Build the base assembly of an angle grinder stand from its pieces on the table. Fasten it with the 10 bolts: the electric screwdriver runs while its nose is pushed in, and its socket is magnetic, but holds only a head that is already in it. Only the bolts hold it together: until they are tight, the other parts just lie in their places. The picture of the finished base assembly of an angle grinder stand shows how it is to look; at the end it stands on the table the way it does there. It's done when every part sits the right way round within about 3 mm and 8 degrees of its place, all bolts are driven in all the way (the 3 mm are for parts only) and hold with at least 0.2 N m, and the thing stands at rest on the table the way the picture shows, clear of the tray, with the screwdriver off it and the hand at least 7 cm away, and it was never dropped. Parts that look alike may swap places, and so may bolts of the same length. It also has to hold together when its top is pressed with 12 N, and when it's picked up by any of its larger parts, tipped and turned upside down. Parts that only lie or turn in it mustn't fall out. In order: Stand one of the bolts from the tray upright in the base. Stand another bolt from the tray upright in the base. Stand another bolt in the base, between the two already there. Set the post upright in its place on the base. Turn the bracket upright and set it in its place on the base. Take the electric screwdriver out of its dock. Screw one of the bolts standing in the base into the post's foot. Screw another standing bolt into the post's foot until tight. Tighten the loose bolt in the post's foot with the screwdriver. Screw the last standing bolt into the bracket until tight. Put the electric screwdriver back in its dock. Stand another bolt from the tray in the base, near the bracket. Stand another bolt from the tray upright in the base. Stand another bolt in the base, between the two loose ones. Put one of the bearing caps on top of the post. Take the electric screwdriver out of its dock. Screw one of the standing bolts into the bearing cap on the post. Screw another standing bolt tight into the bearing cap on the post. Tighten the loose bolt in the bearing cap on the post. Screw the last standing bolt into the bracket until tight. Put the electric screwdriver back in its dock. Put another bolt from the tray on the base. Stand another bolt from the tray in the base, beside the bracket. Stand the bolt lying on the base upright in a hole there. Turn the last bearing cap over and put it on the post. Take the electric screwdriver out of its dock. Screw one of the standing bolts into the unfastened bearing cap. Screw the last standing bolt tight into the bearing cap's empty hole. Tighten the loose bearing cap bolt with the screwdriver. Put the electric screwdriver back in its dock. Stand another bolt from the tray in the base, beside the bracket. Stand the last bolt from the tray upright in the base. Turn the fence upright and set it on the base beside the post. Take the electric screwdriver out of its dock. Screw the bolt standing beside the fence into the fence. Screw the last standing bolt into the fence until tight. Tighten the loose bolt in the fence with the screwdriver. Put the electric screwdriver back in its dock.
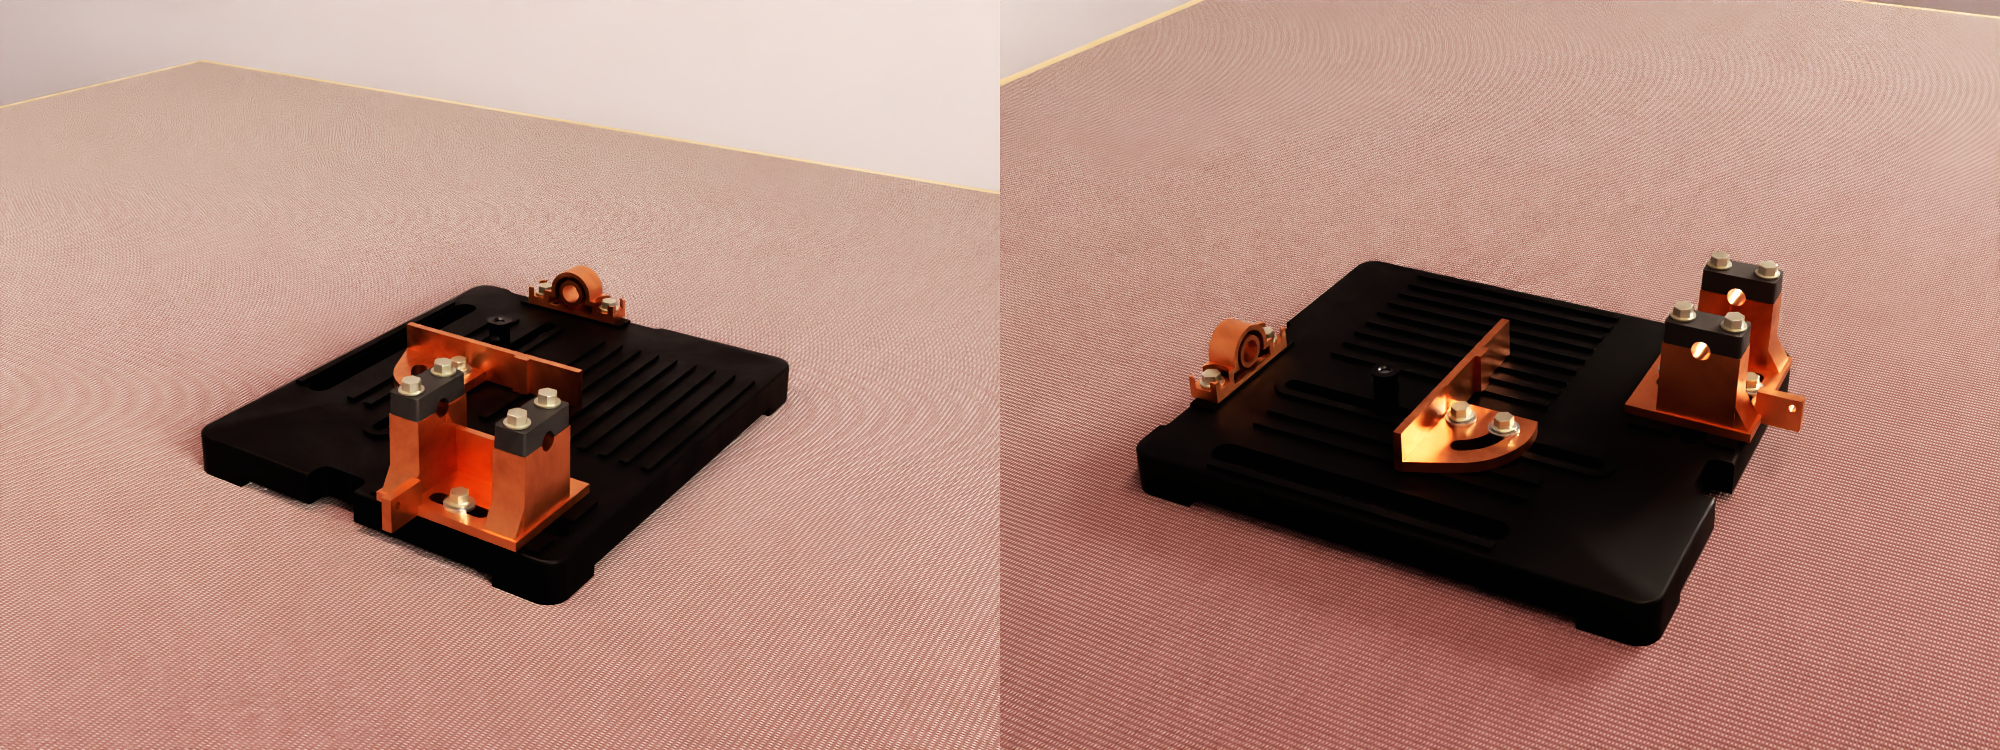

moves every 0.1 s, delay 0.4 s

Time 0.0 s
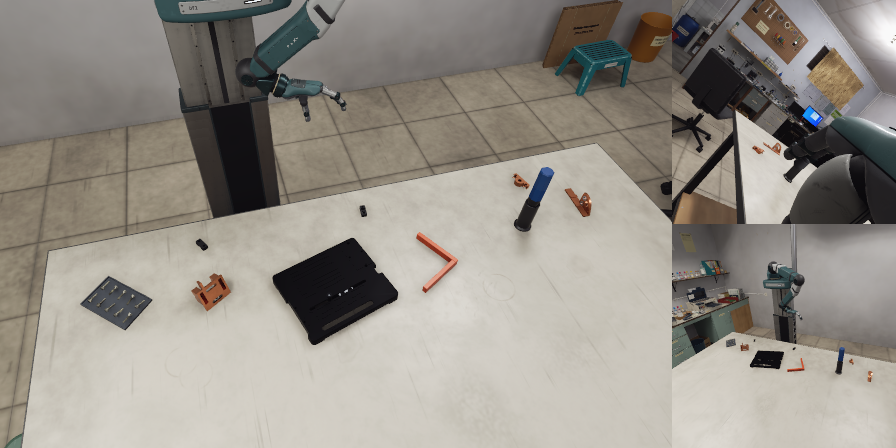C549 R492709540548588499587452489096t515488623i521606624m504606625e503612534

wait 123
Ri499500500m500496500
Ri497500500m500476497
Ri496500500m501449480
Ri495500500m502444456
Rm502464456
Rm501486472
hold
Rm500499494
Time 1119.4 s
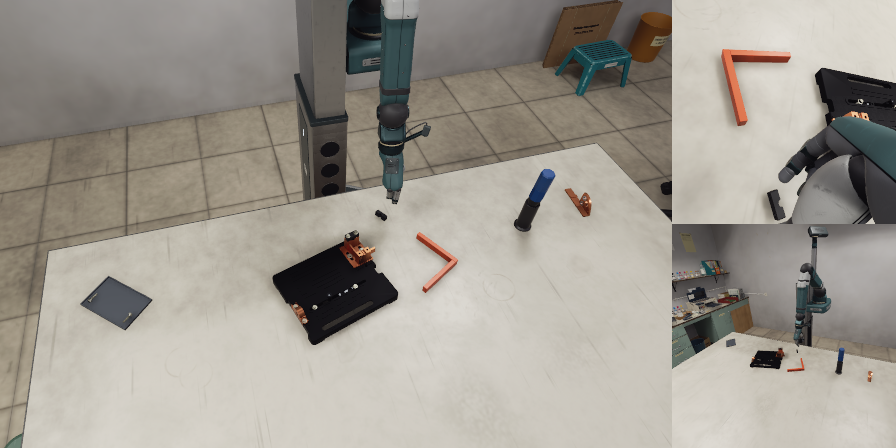C549 R541734484510594532490533406030t515516624i515578626m507543574e532591519

R499505502492485506500
R499505502491485506500
R500505502491486506500
R500505502491486507500
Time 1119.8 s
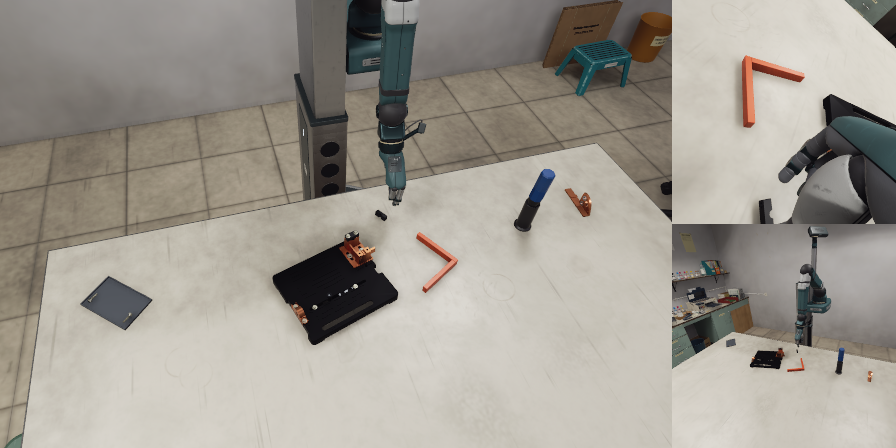C549 R540737484496598520512520403029t515516624i515578626m507543574e533592518

R499506502491485508500
R499506502491486508500
R499507503491486508500
R499506503490487508500
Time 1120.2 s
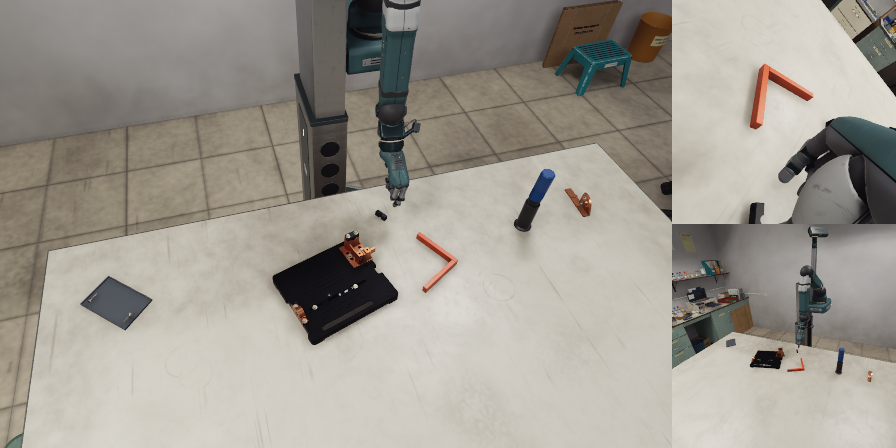C549 R539738484485599507528511405029t515516624i515578626m507543574e534595516

R499506503490487509500
R499506502491487509500
R498507502491487510500
R498507502490488510500
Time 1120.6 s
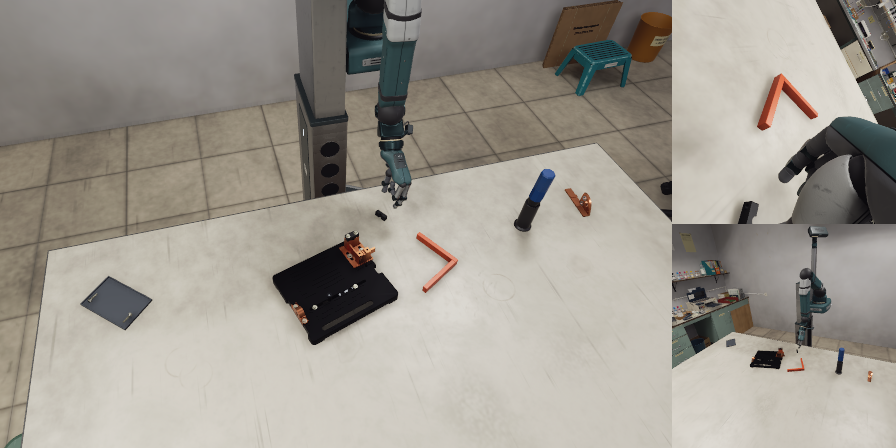C549 R538741484474596490546503411029t515516624i515578626m507543574e535600513

R498507502490488510500
R499507502491490509500
R499507502492491509500
R499505502494493507500
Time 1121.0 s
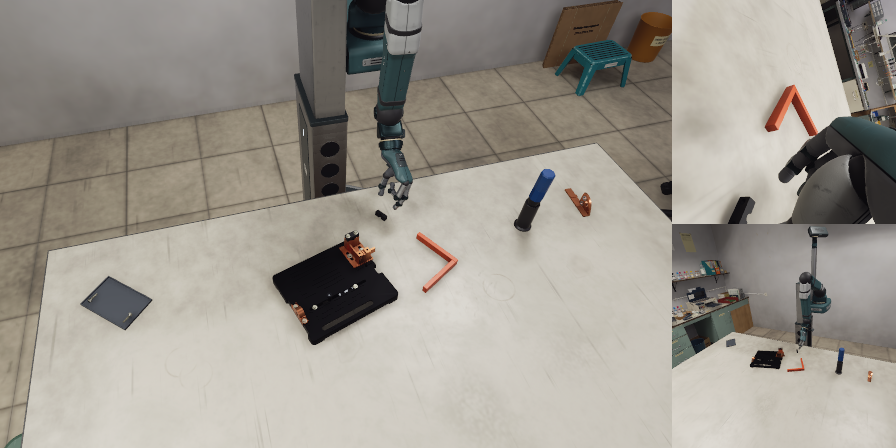C549 R537743484465589471562499421029t515516624i515578626m507543574e537607509

R499503502496495505500
hold
R500501501499499501500
R500500500
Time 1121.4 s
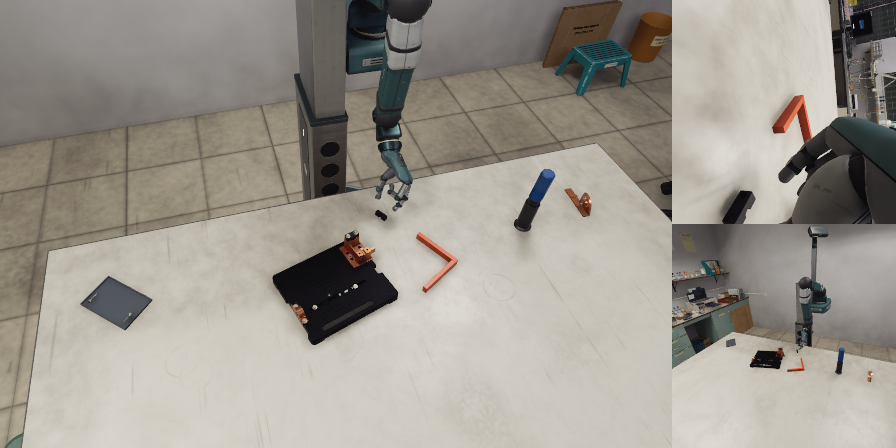C549 R536745484459580457572499430029t515516624i515578626m507543574e538614506

hold
hold
hold
hold
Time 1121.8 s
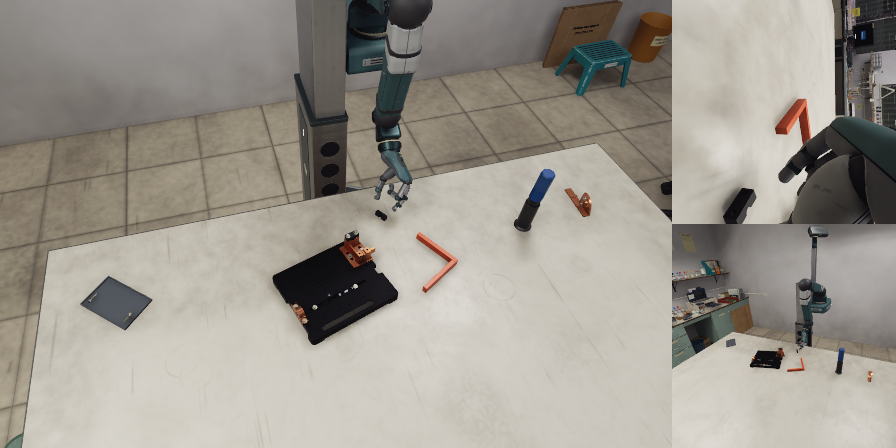C549 R536746485458578454573499432029t515516624i515578626m507543574e538616506

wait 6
R500501500
R499504499501501499500
R498508498
R497514497501502499500
R496518497501502499500
R496518497
R497514497501501500500
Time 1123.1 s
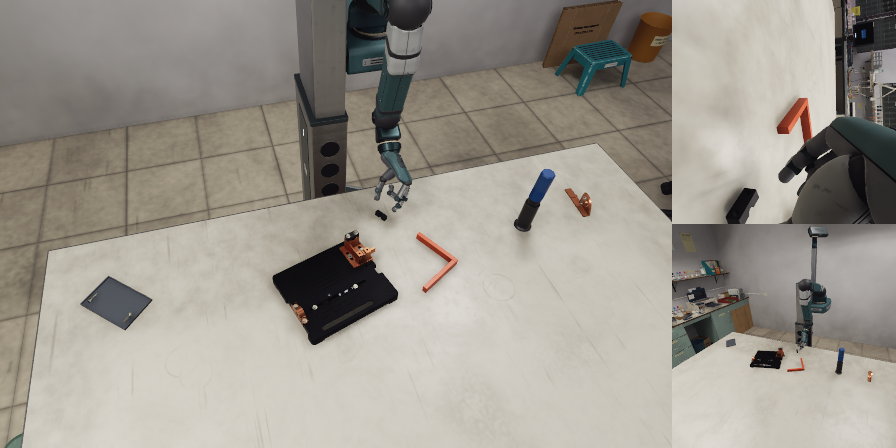C549 R536748484458579456572500431029t515516624i515578626m507543574e537617505

R498510497
R498507498
R499503499
hold
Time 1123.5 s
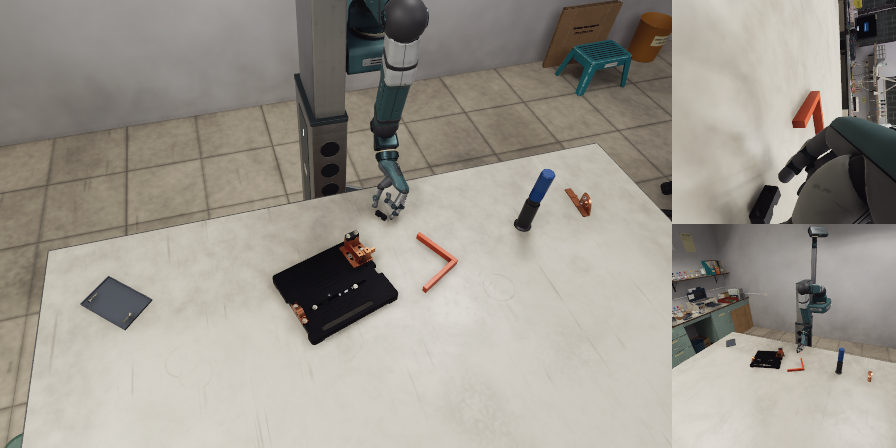C549 R534754483458580457571500429029t515516624i515578626m507543574e536624503

Rt501499500
Ri501500499
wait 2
Rt501503500i500497500
Rt501505500i500496500
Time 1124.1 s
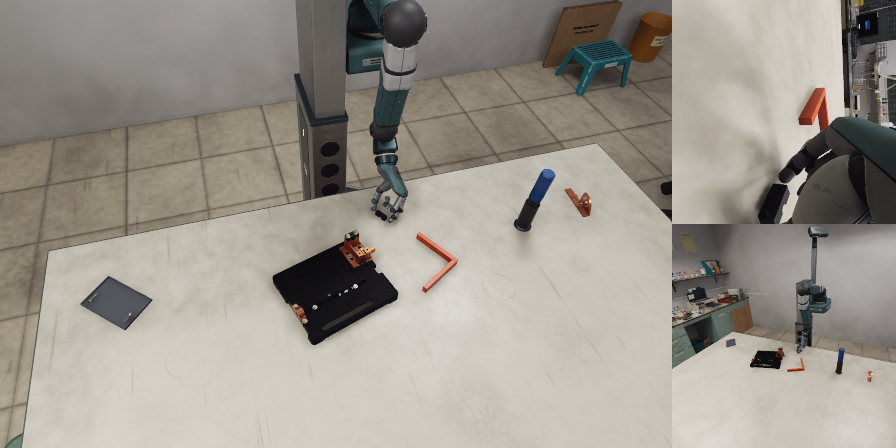C549 R534756483457580458570500429030t514516624i515578625m507543574e536625503

hold
Ri501496500
Rt501504500i500496500
Rt501504500
Rt501499500i500496500
Ri500496500
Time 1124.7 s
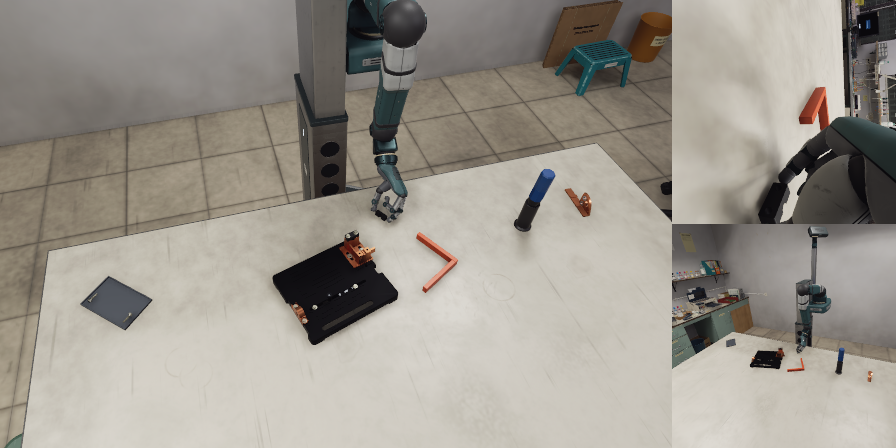C549 R534756482457580458570500429025t514519624i515575625m507543574e536625503

Ri501496500
Ri501496500
Ri501496500
Ri500495500
hold
Rt501503500i501497500
Rt502508499i502494499m500500498
Rt502509499i502493499m500500497
Rt501508499i501492498m500500497
Rm500500497
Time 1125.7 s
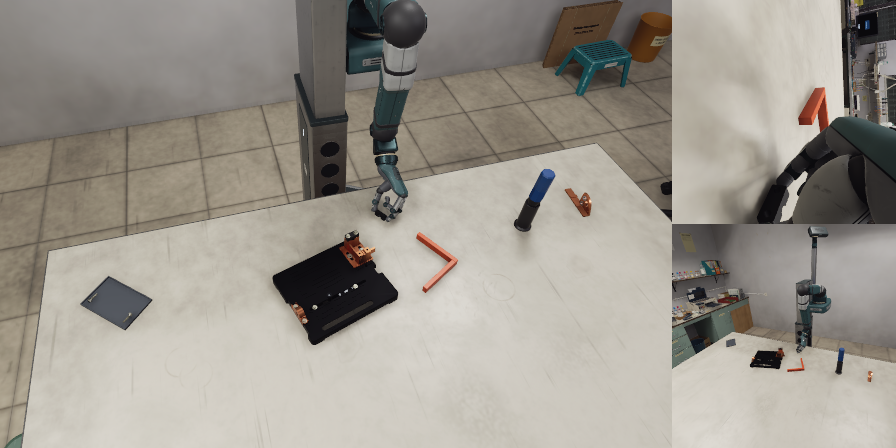C549 R534756482457580458571500429023t514519624i514570625m507543574e536625503

Rm500500497
Rm500500497
R500498501m500500497
R500493501m500500497
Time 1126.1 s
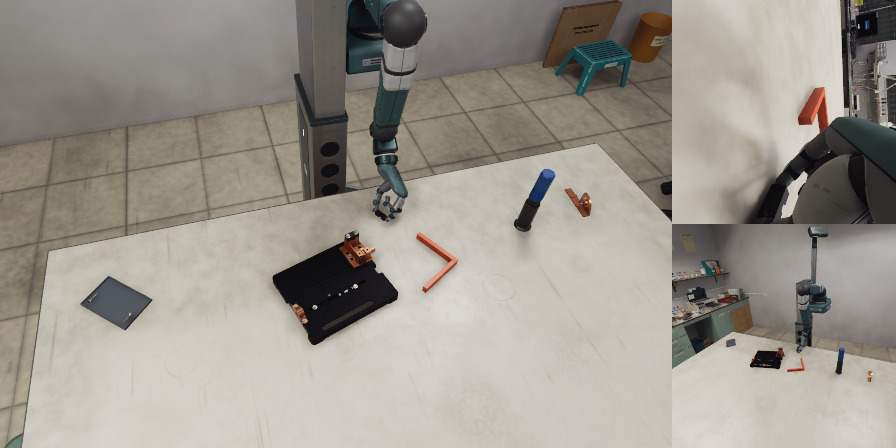C549 R534756482457580458571500429018t514523624i515569625m507543571e536625503

R500484500500500500500m500500497
R500476499m500501498
R500476499m500501498
R500481499
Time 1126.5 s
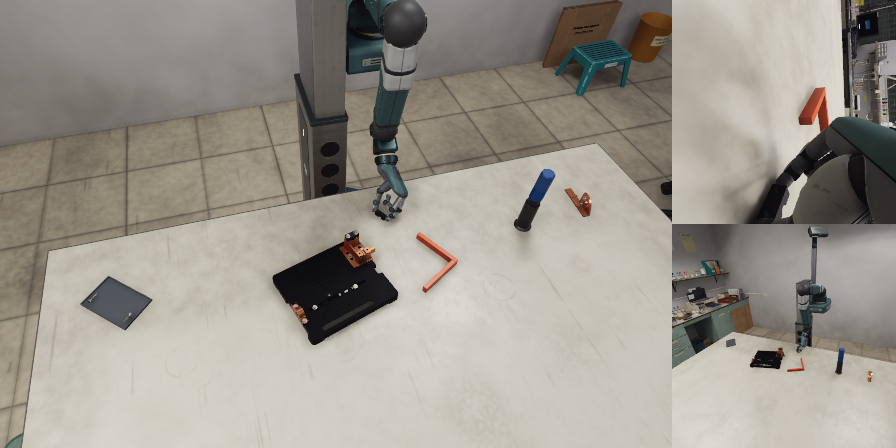C549 R534755483457580458571500429019t515523624i515569625m507543567e536624503

R500489500m500501499
hold
hold
hold
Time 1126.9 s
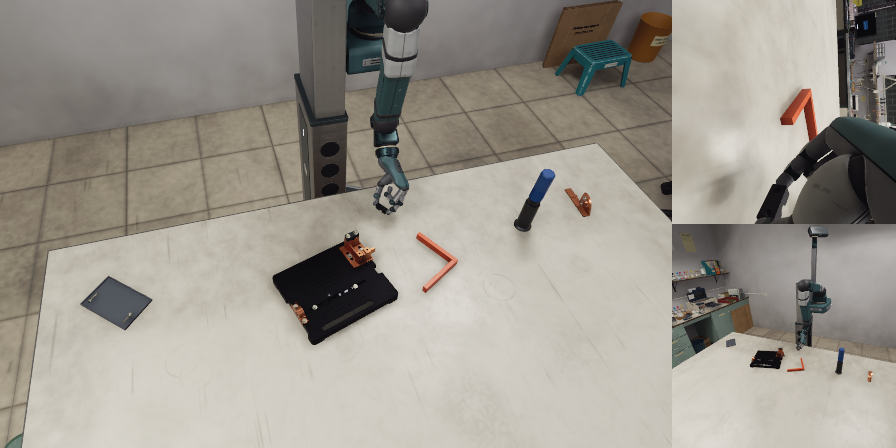C549 R534746482457580458571500429019t515523624i515569625m507544564e536614506

hold
hold
hold
hold
hold
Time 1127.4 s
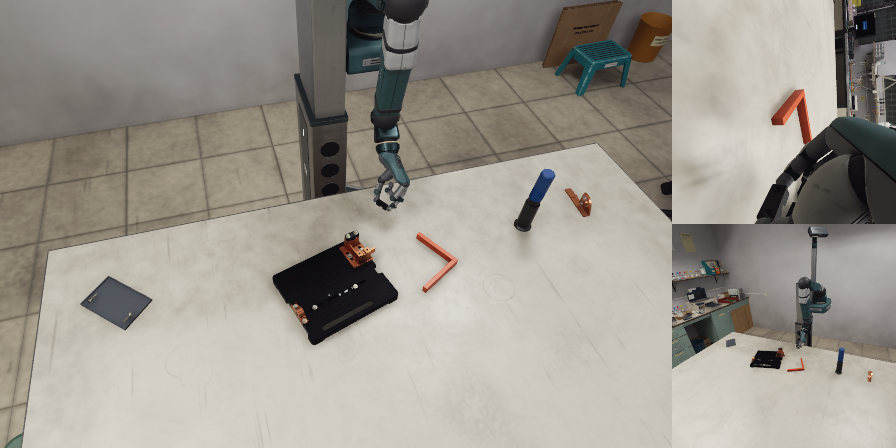C549 R534745482457580458571500429019t515523624i515569625m507545563e536613507

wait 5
R499500500 B500500497
R496500499500501500500 B500500485
R488500497500504500500 B500500467
R480499496500506500500 B500500450
R475499497500507500500 B500500438
R477500499500507500500 B500500432
R483500500500505500500 B500500431
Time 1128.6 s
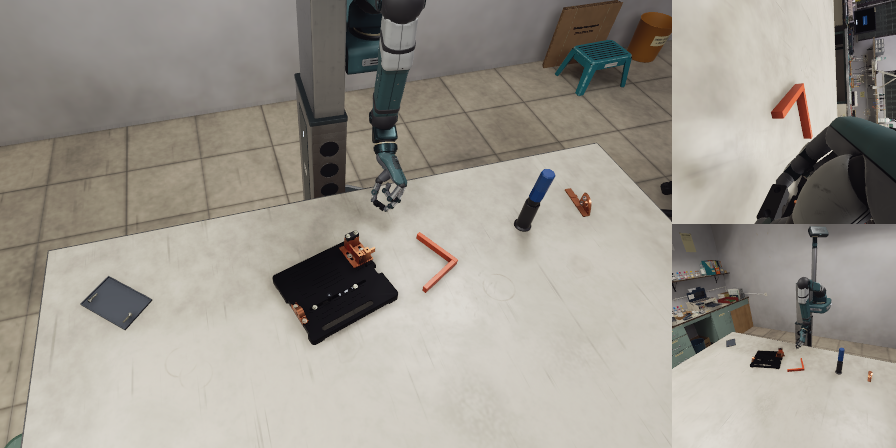C549 R528745481455580461566500425019t515523624i515569625m507545563e531613506

R491500501t500507499 B500500437
R500500500500500500500 B500500448
R510500499500497500500 B500500464
R519500497500495500500 B500500482
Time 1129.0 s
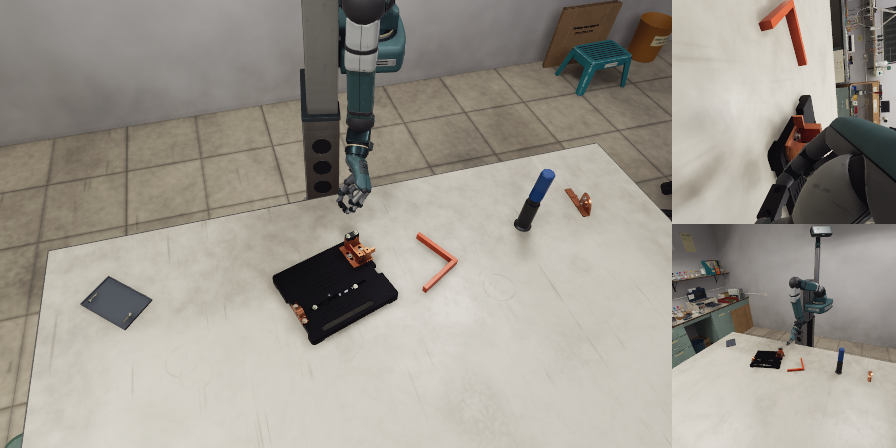C549 R500745481446580474543500410019t515523624i515569625m507545563e510613505

R524500496500493500500 B507500495
R523500497500493500500 B520500501
R518500498500495501500 B531500501
R512500499 B530500500
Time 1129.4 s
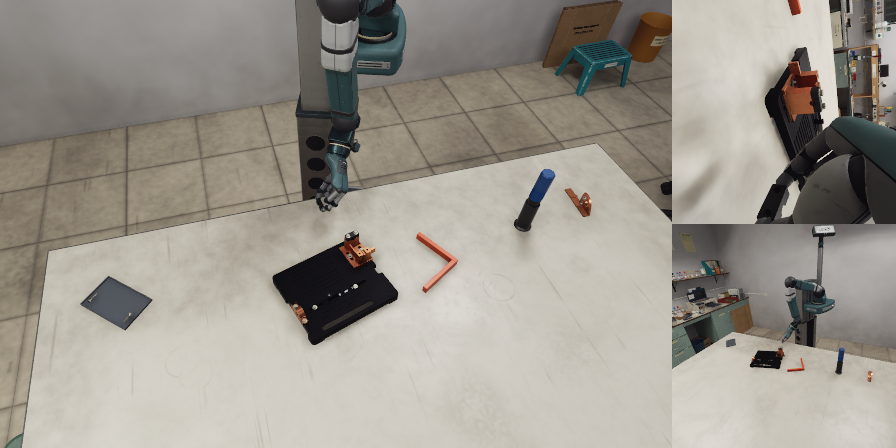C549 R492745482444580479536500407019t515523624i515569625m507545563e504613505

R505500499500499500500 B518500500
hold
hold
hold
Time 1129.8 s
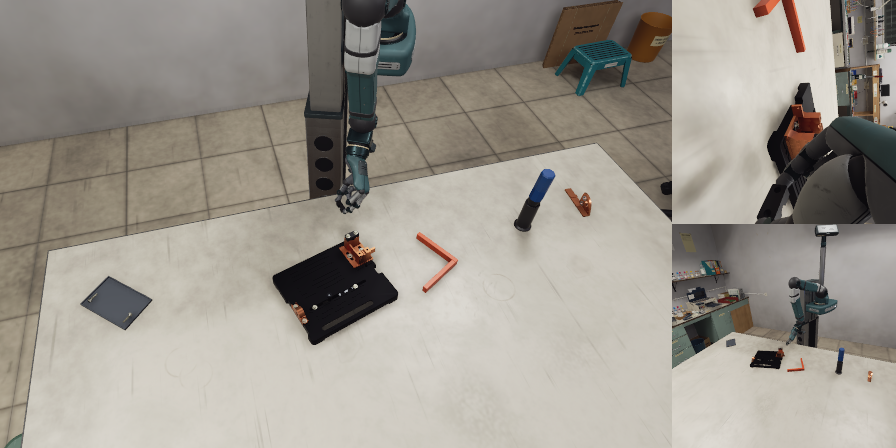C549 R509745480445580475542501409019t515523624i515569625m507545563e519613502

hold
hold
hold
hold
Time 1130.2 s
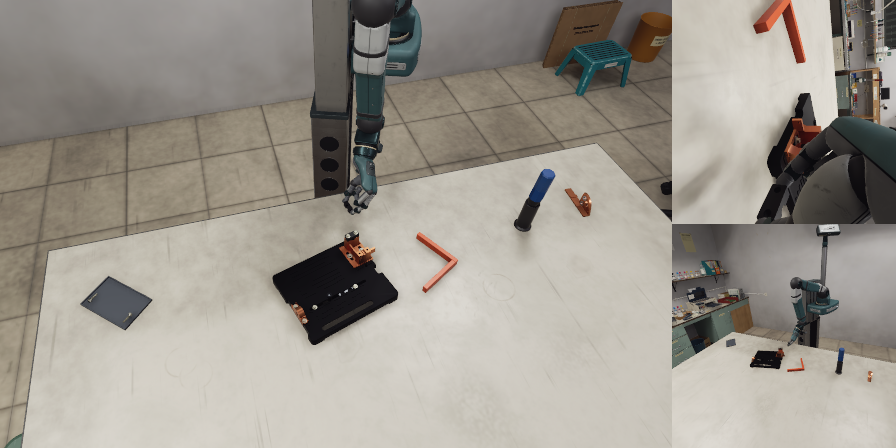C549 R511745480446580475543500410019t515523624i515569625m507545563e520613502

hold
hold
hold
hold
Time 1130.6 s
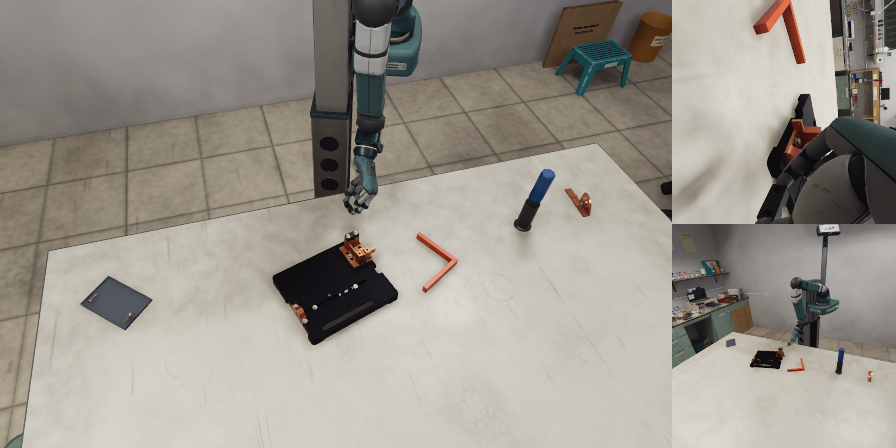C549 R511745480446580475543500410019t515523624i515569625m507545563e520613502

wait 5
R500498499499501499500
R500496498499503497500
R500494496498506494500
R500491493497508491500
R500489491496510489500
R500487491495511488500
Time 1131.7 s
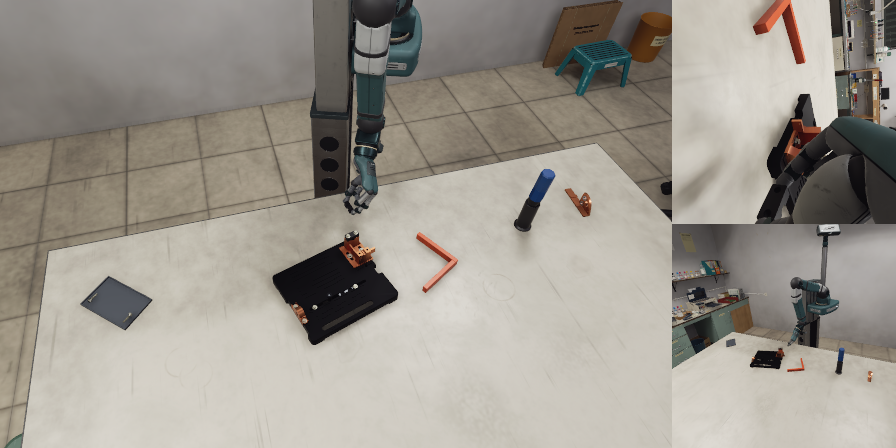C549 R511744479446580474542499409019t515523624i515569625m507545563e520612502

R499487490495511488500t500507499
R499487490495512487500
R499487490494512487500
R500487491494511487500
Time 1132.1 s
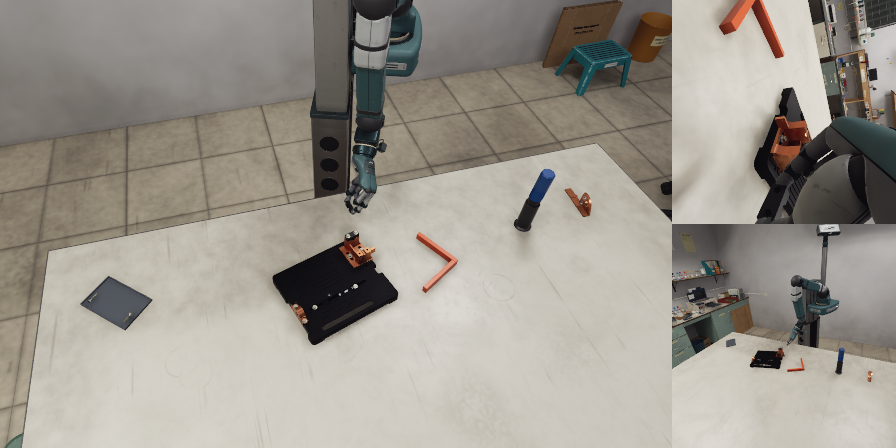C549 R511741477455586477530490405019t514523624i515569625m507545563e520608504

R500487491495511487500
R499487491495511487500
R499487491494511487500
R499488491494511487500
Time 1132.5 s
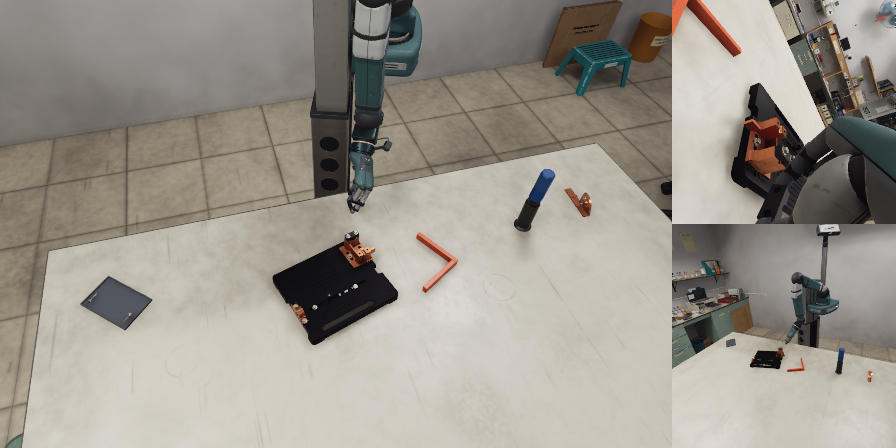C549 R511736473467591476511479403019t514523624i515569625m507545563e520604507

R499488491494511487500
R499487490495511486500
R499489490495510486500
R500492489494510487500
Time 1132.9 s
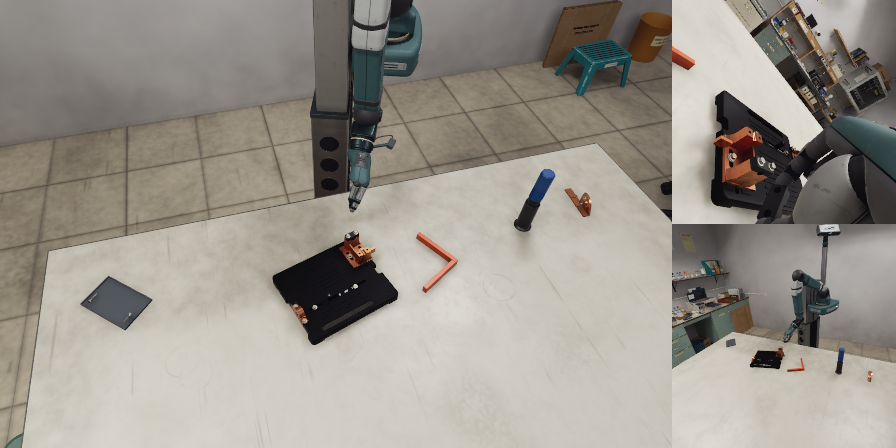C549 R512730469481594473491471405019t514523624i515569625m507545563e520600509

R500496489494510487500
R500499488494510486500
R501502487494510486500
R501504486494509486500
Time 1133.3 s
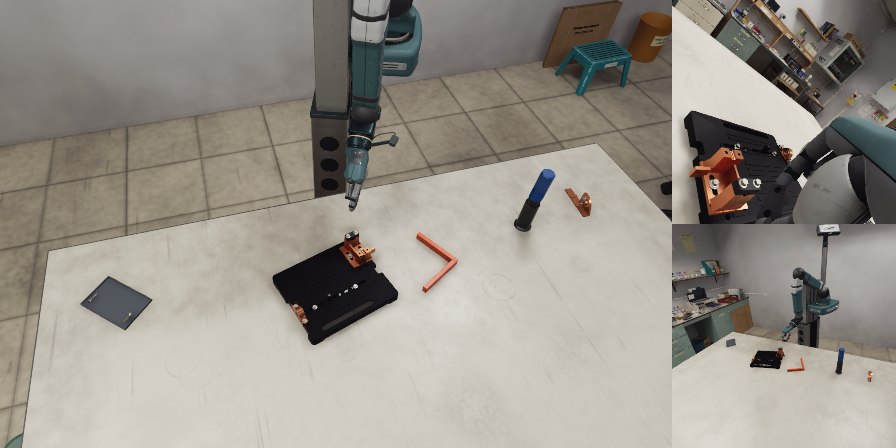C549 R512726465495595468471468410019t514523624i515569625m507545563e520597511

R502505486494509486500
R501505485494509486500
R502505486494509485500
R502505486494509485500i501494499
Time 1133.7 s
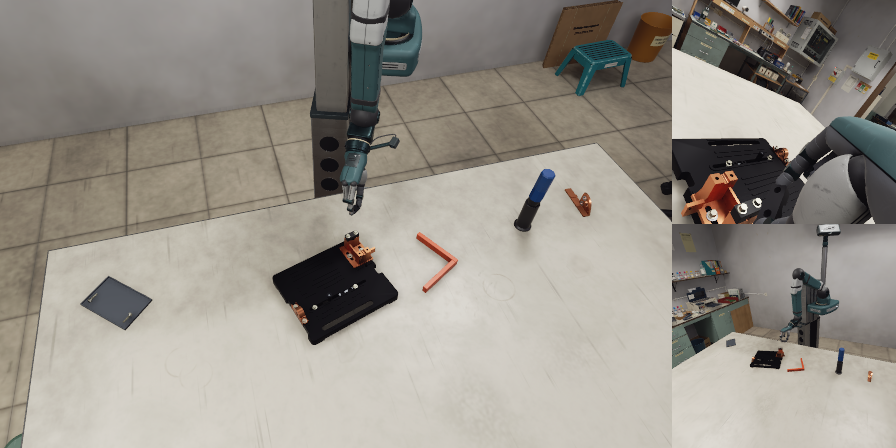C549 R513725459509591459452468418019t514523624i515569625m507545563e520600509

R502505486494508485500
R501505486494508486500
R501505486494508486500i501493499
R501505487494508485500
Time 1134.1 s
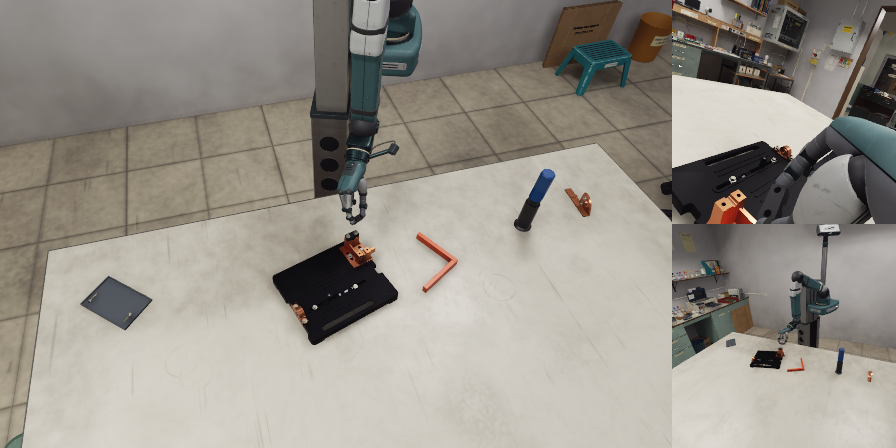C549 R514727453521584450436473428019t514523624i515569625m507545563e520605506

R502505487494508485500
R502505486495507486500
R502508488496506487500
R501511490496505490500
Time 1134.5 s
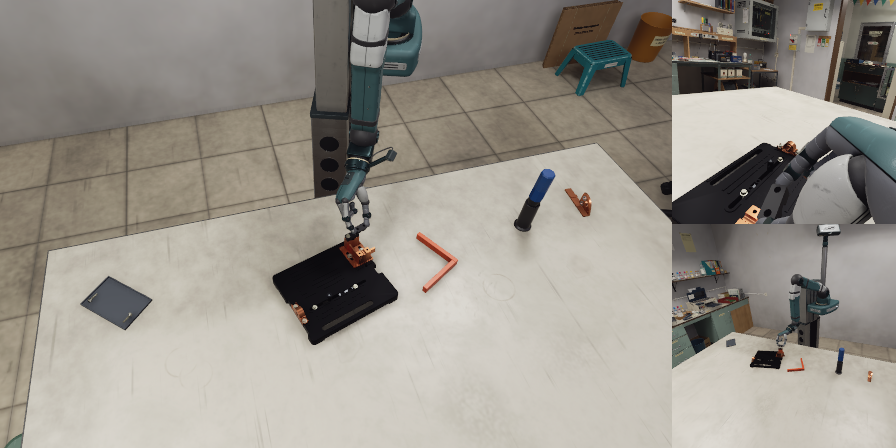C549 R515729446532574440424482438019t514523624i515569625m507545563e520610503

R500513494497504493500
R499514497498502496500
R500512499
R500508500
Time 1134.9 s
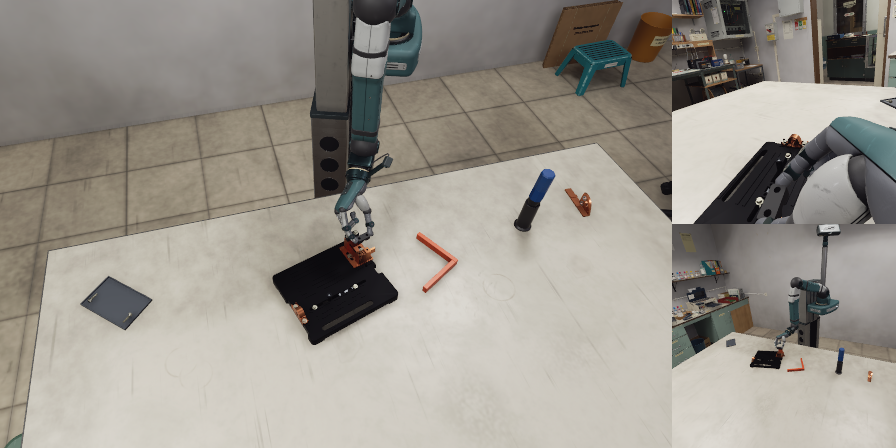C549 R516732441539562432416495447019t514523624i515569625m507545563e521616501

R500504501
R499501501
hold
hold
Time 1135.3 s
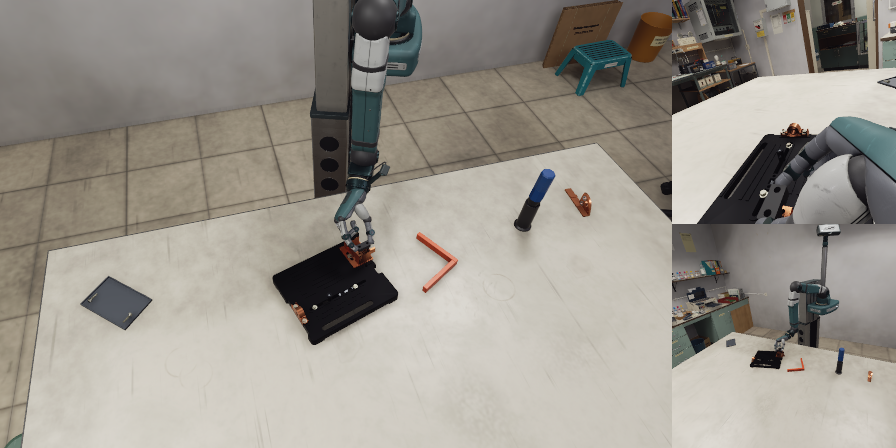C549 R516737439540559430414497449019t514523624i515569625m507545563e520621499

hold
hold
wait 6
Rt501506499
hold
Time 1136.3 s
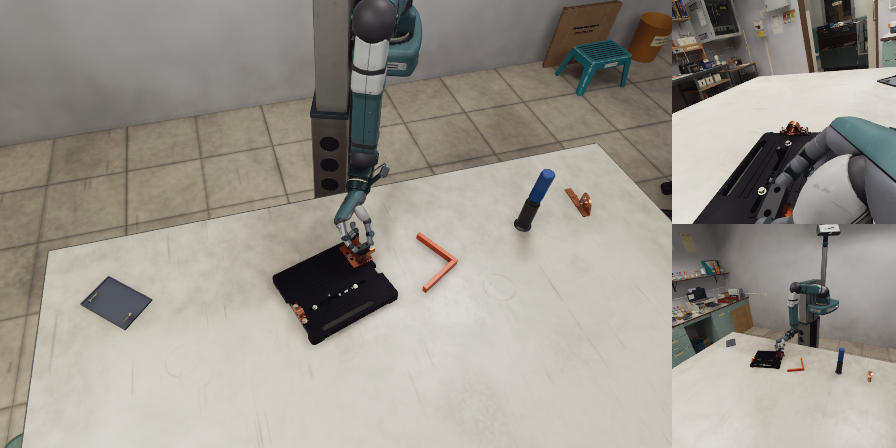C549 R516737439540559430414497449019t514523624i515569625m507545563e520622499

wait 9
R500501500500500499500
R501503500501501498500
R501506500501501498500
R501506500500501498500
R500506500
R500505499
hold
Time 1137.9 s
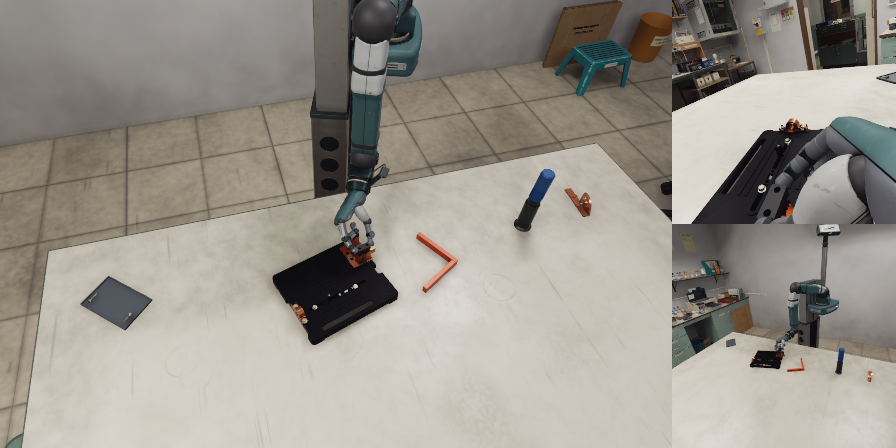C549 R516738439541559430414499449019t515523624i515569625m507545563e520622499

R500502500
hold
Rt501507499i501492499
hold
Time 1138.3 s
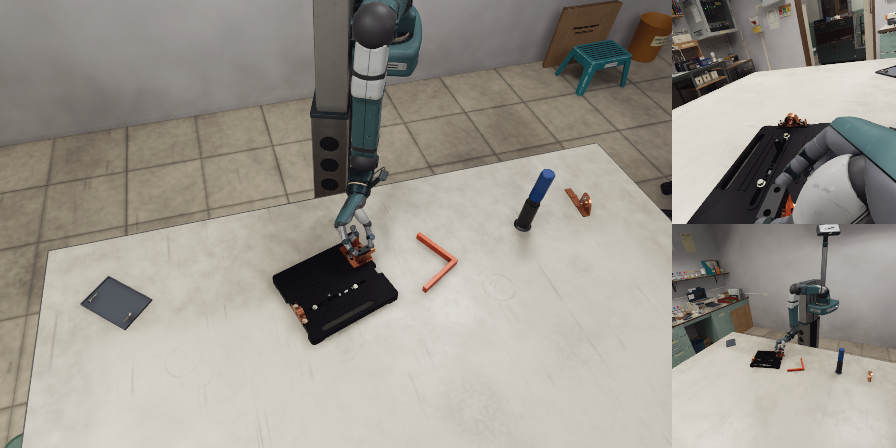C549 R516740439541558429413500450019t515523624i515569625m507545563e520624498

Rt500506499
Ri501494499
Rt500507499
hold
hold
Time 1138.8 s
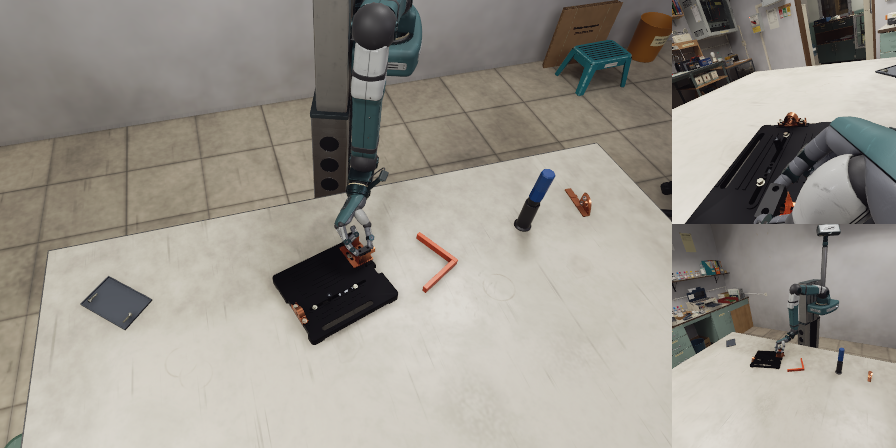C549 R516741439541558429413500450015t515525624i515565625m507545564e520625498

Ri500493498
hold
hold
hold
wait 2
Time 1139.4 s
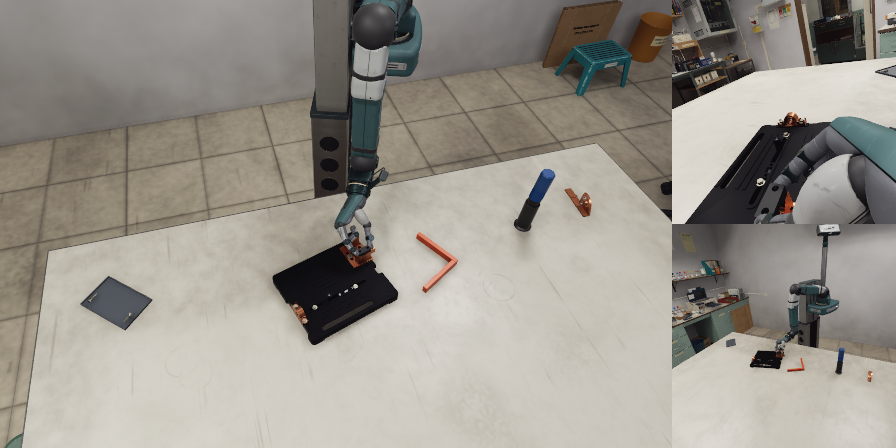C549 R516741439541558429413500450014t515526624i515565625m507545564e520625498

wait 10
Ri501494499
Rt500503499i501497499
Rt500499500i500501500
Rt500497500i500502500
Rt500496500i500504500
Rt500490500i500512500m500499503
Rt500493500m500499506
Ri500507500
Rt500499500m499500506
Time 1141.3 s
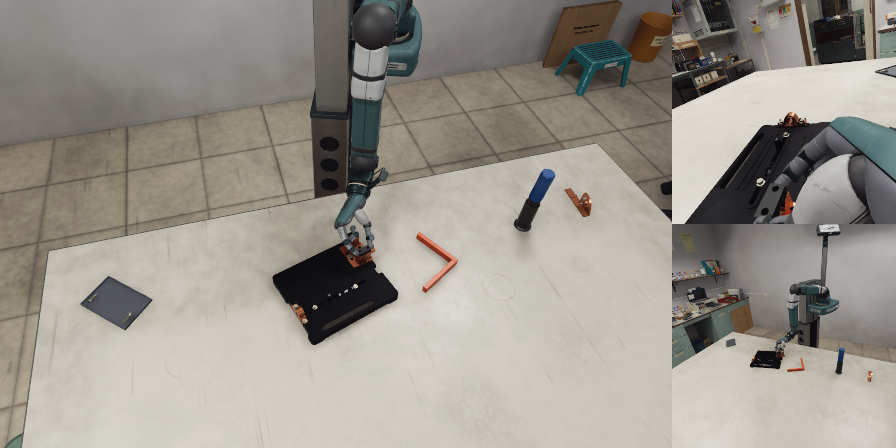C549 R516741439541558429413500450019t515522624i515568625m507545564e520625498

Rm499500505
hold
hold
Rm500500501
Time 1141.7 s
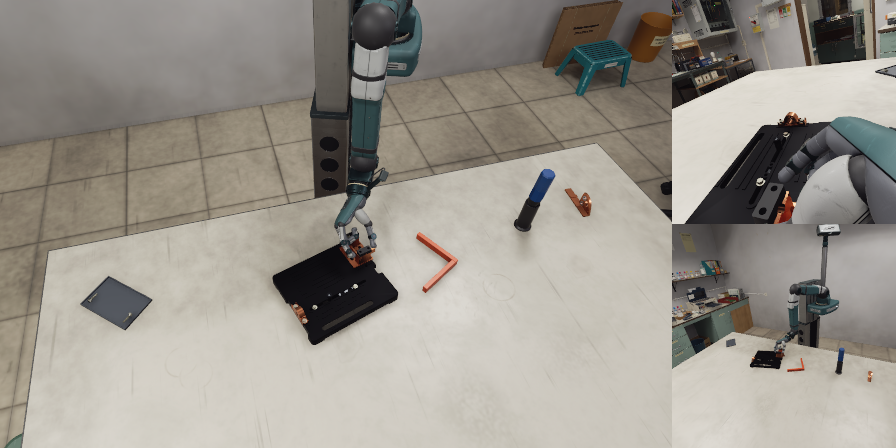C549 R516741439541558429413500450030t515516624i515578625m507544570e520625498

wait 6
R499497502
R498493505500501499500
R494488510500502499500
R491487515500503500500
R490489517
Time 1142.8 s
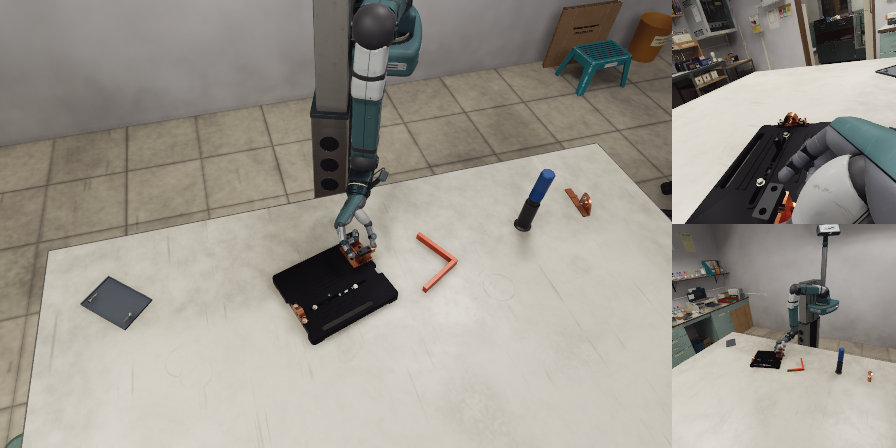C549 R516741439541558429413500450030t515516624i515578625m506544574e520624498

R492493514500502500500
R496496507
R499499502
hold
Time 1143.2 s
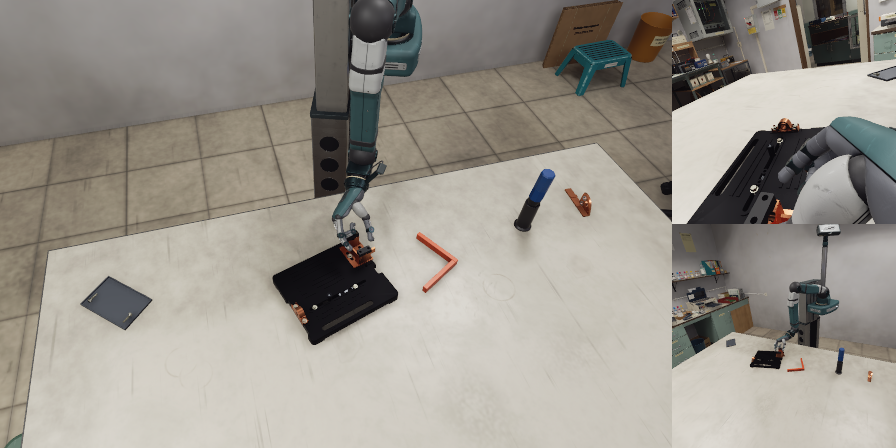C549 R514736444539558428412501453030t515516624i515578625m506544574e518619500

hold
R500500500500500500500
hold
hold
hold
